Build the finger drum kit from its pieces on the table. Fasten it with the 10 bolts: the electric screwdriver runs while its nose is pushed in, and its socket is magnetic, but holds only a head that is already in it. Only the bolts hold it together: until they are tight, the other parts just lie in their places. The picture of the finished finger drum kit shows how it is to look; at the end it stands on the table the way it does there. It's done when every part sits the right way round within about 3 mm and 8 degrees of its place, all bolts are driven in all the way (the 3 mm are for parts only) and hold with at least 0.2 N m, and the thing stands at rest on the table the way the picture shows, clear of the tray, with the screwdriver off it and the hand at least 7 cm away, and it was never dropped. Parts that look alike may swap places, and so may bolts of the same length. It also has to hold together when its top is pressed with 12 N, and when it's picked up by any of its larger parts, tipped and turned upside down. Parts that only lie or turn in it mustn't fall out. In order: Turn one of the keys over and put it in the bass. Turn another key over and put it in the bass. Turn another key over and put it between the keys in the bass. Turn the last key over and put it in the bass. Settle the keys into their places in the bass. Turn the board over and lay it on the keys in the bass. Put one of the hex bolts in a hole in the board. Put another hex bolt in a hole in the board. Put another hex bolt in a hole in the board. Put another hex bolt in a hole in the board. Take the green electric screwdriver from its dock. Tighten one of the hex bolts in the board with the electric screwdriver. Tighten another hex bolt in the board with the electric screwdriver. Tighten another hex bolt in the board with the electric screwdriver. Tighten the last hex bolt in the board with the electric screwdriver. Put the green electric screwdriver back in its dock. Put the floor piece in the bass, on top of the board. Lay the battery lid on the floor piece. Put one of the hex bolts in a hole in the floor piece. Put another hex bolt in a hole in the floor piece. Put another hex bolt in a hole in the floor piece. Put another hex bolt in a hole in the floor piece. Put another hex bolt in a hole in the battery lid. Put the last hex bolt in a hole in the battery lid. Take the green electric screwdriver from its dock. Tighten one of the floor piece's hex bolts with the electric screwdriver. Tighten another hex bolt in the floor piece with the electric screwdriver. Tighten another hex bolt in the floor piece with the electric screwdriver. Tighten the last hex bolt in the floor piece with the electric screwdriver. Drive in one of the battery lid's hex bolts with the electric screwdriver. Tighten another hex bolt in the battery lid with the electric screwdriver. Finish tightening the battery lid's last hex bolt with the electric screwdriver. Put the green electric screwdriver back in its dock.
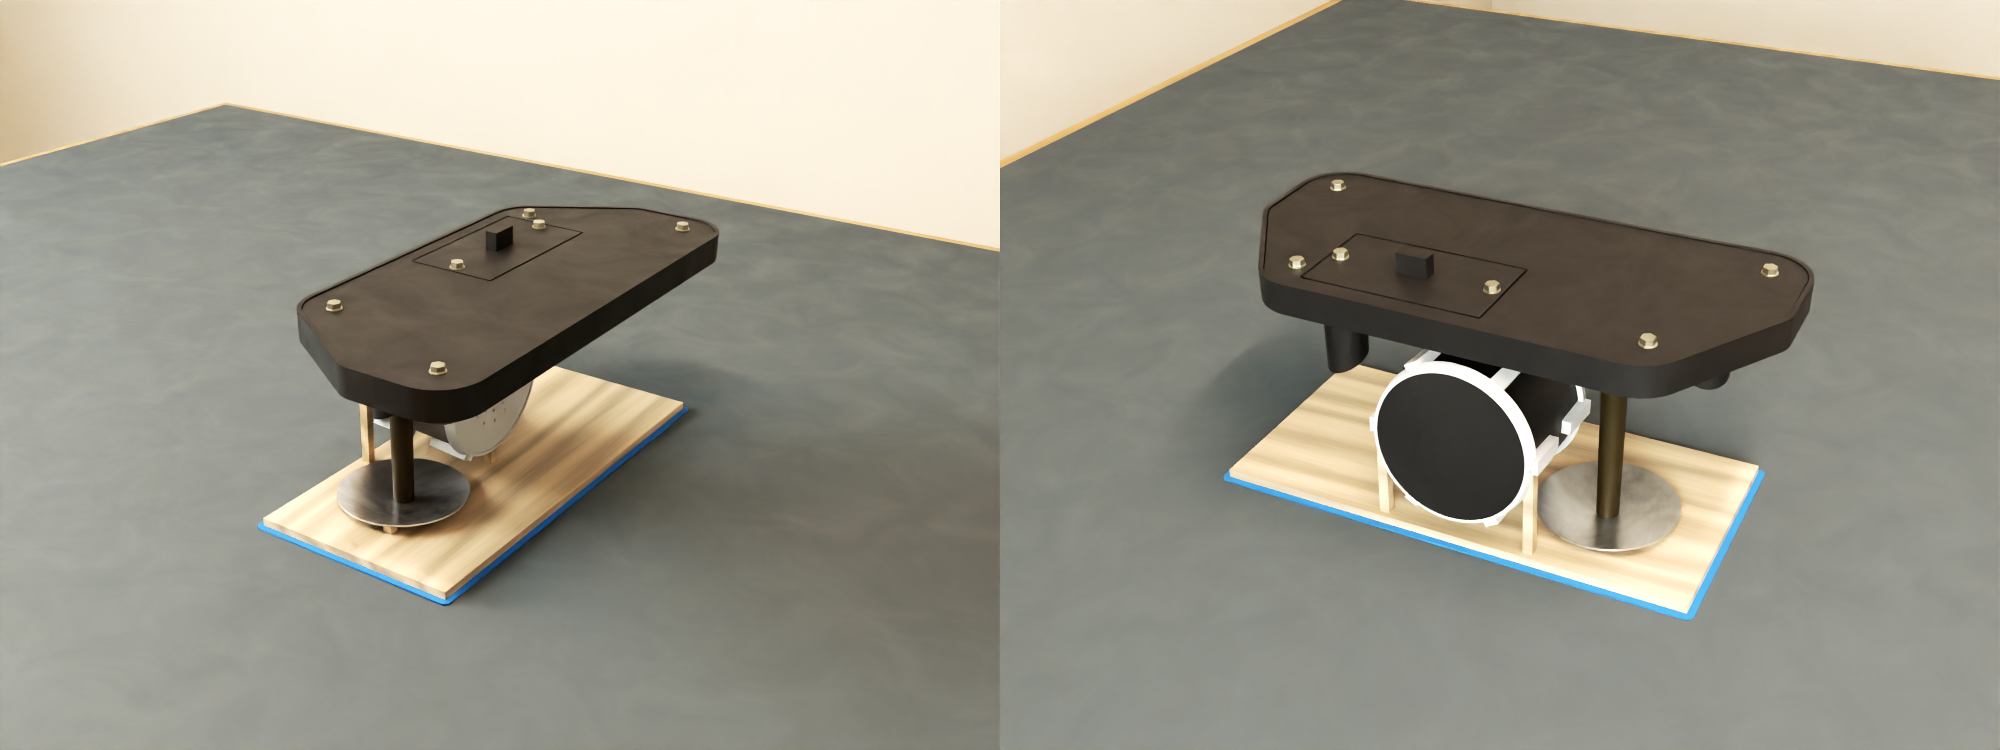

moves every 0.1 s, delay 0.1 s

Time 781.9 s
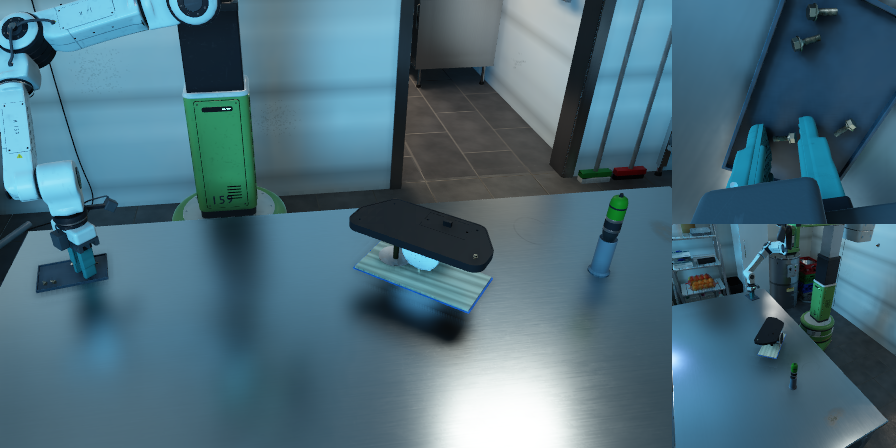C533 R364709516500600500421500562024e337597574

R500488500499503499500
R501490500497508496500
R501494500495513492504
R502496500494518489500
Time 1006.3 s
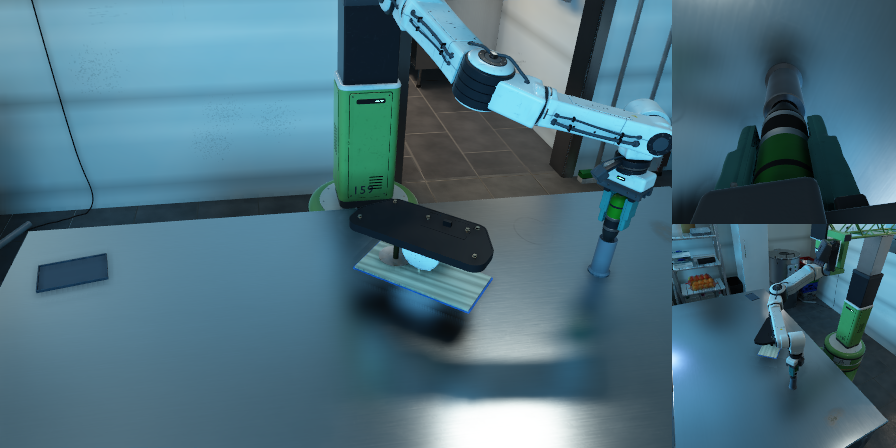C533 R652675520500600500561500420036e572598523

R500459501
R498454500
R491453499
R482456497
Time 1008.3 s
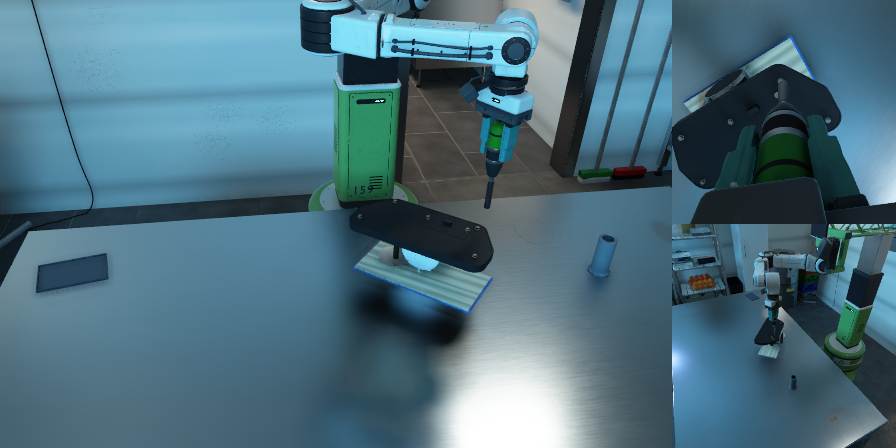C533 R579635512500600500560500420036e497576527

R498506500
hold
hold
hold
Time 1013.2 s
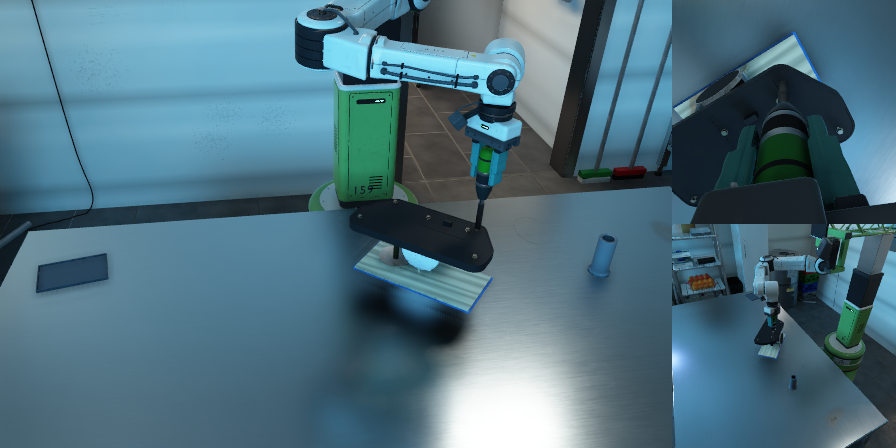C533 R578647512500600500561500420036e496583527

R500503500
hold
R500503500
hold
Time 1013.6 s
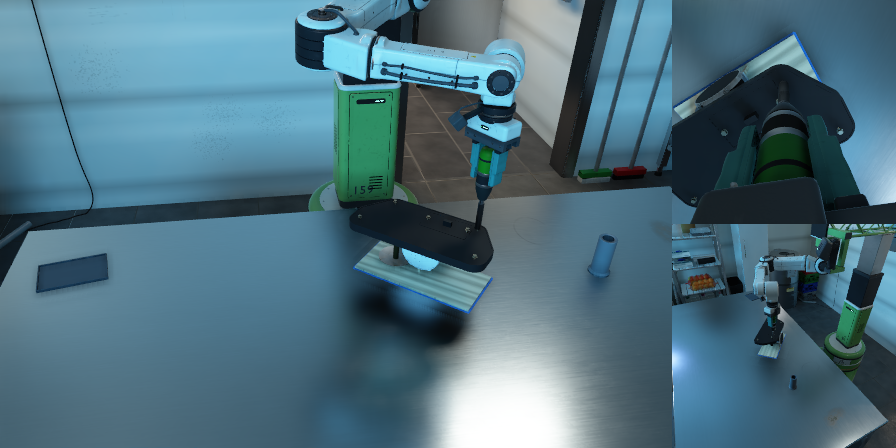C533 R578648512500600500561500420036e496583527

R499504500
hold
hold
R500503500
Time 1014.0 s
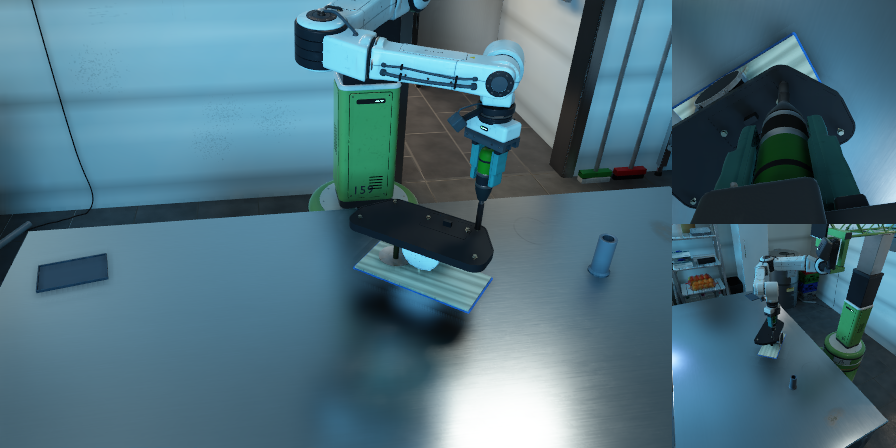C533 R578648512501600500561500420036e496583528

R500504500
hold
hold
R500504500
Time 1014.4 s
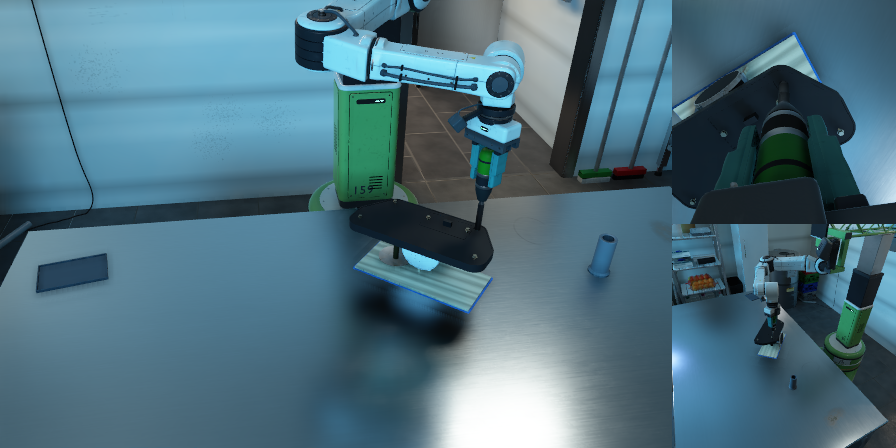C533 R578648512500600500561500420036e496583527

hold
hold
R499504500
hold
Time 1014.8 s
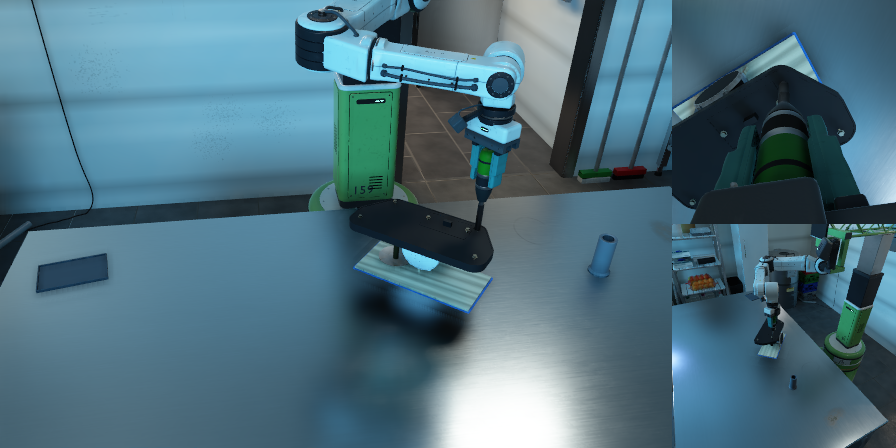C533 R578649512500600500561500420036e496583527

R500504500
R500504500
hold
hold
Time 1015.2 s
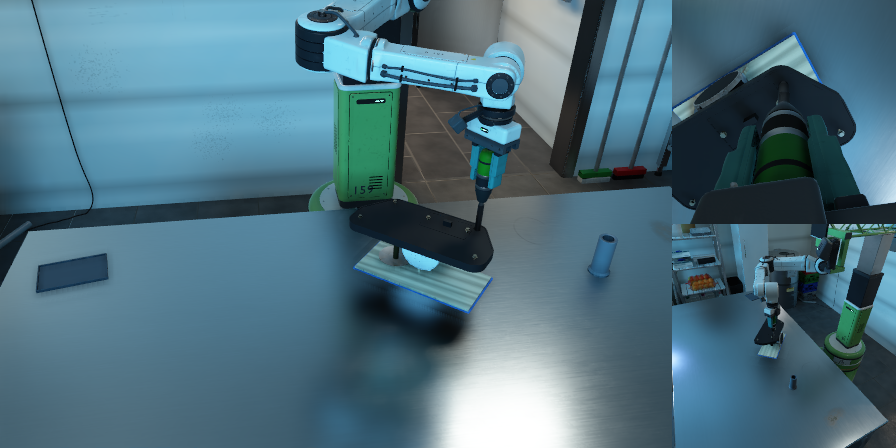C533 R578649512500600500561500420036e496583527

hold
R500504500
hold
hold
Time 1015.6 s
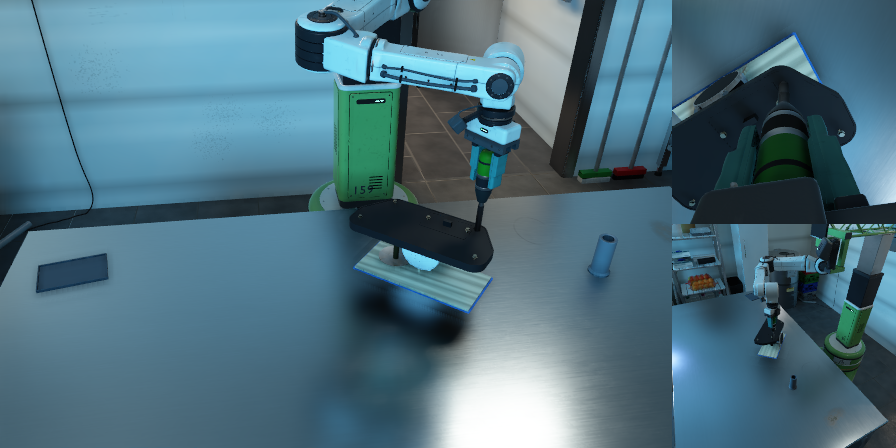C533 R578649512500600500561500421036e496584527

R500503500500501500500
hold
hold
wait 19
R499500500
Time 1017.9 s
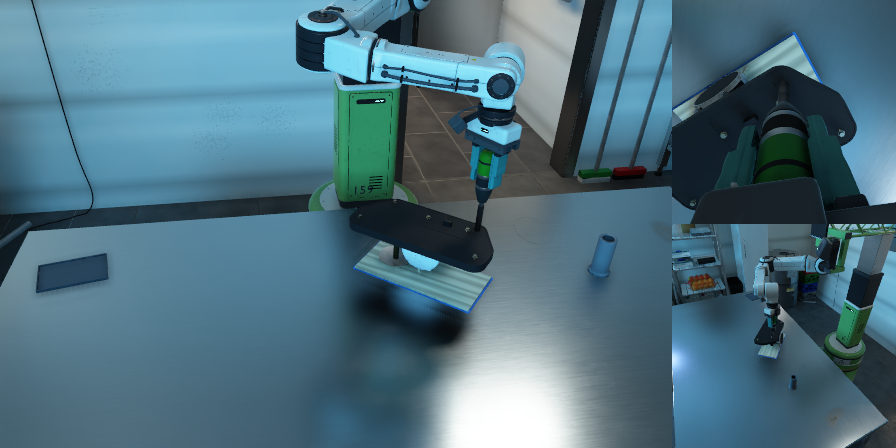C533 R578649512500600500560500420036e497583527

R499494501
R496487501
R492479502
R481476504
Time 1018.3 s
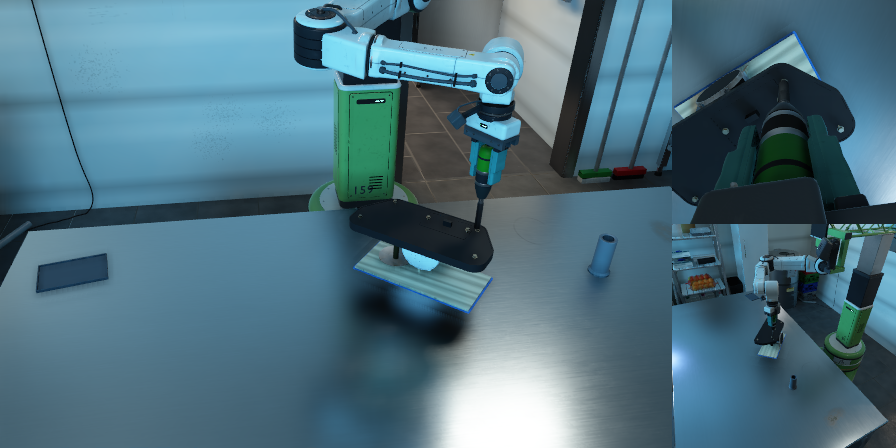C533 R575643513500600500560500420036e495581528

R468481506
R457484508
R453486510
R451488510
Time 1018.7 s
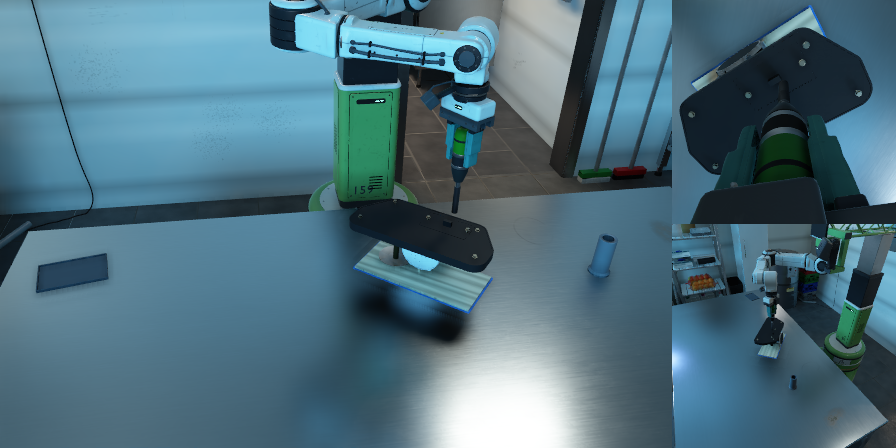C533 R560637516501600500560499420036e480576539

R449492510e461498541
R448496510
R449500511
R451502510
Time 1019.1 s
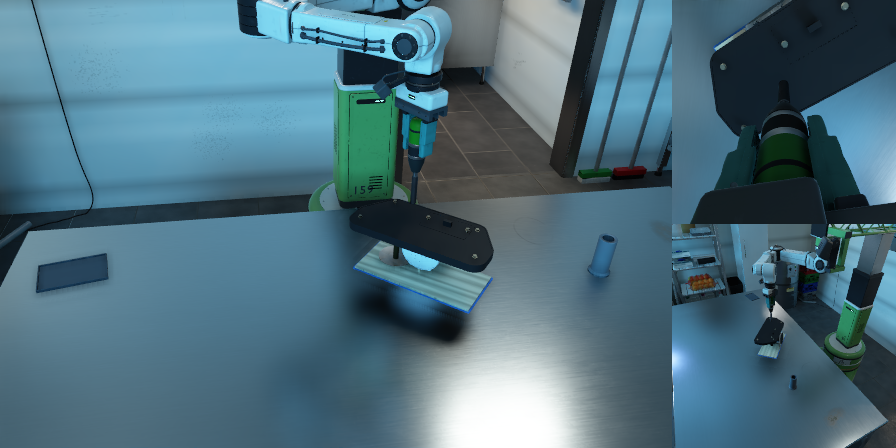C533 R536636520501600500560500420036e464575557

R455503509
R461504508
R468504507
R477504505
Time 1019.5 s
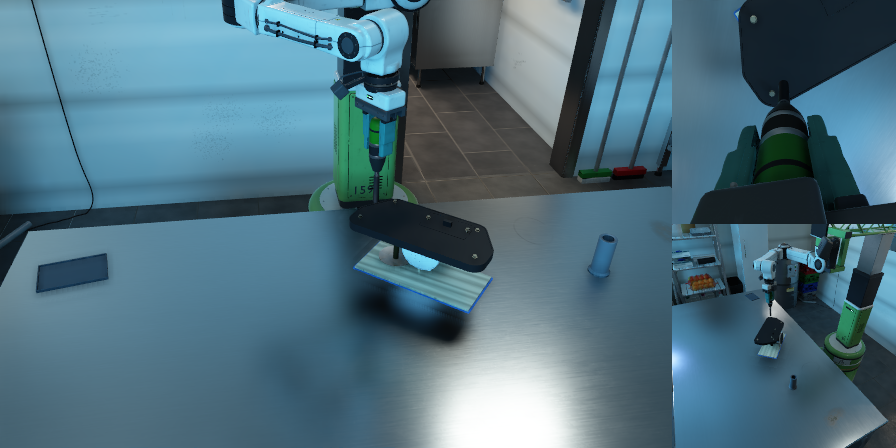C533 R521638523501600500560500420036e455576574

R486505503
R493504501
hold
hold
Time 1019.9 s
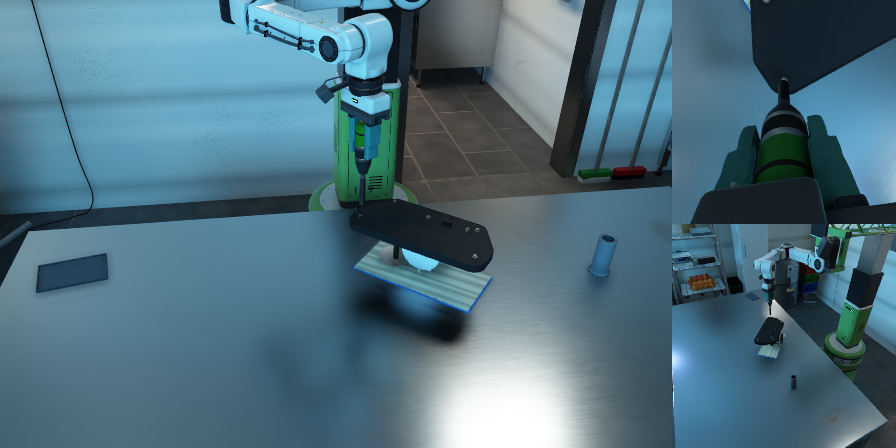C533 R517639524500600500560500420036e454576578

hold
R500499500
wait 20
R500500500
R499504499
R499508498
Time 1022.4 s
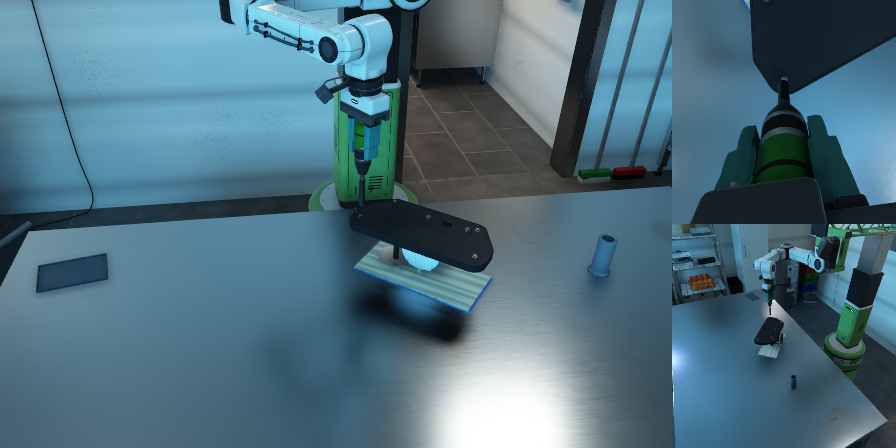C533 R517640524500600500560500420036e454577577

R499509498
R499509499
R499508500
R500506500
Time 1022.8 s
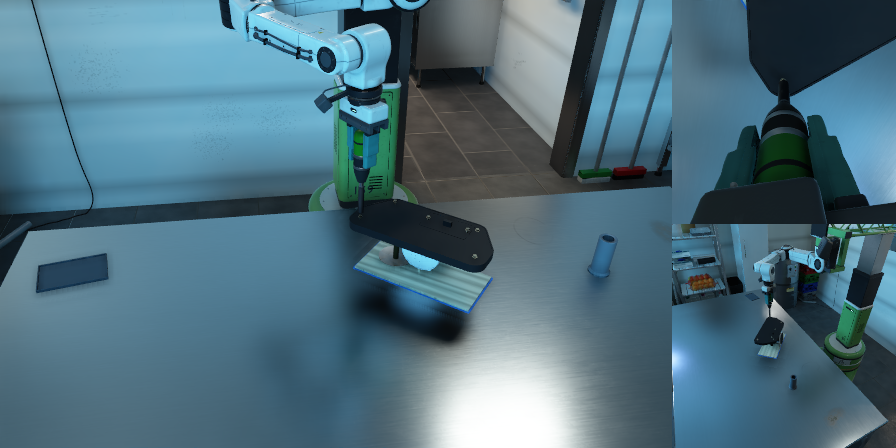C533 R517645523500600500560500420036e454579577

R500502500
R500500500
hold
hold
hold
